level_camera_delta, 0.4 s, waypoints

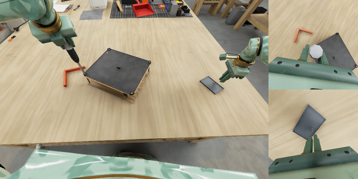R 509 468 376, 0 100 0, 18 0 98, 6. L -274 256 387, -20 86 46, 92 0 40, 28. Base. Camera 1279, 0 84 55, 100 0 0

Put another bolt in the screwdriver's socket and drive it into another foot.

R500500501500500500502 L500508500499500500472 B500500500
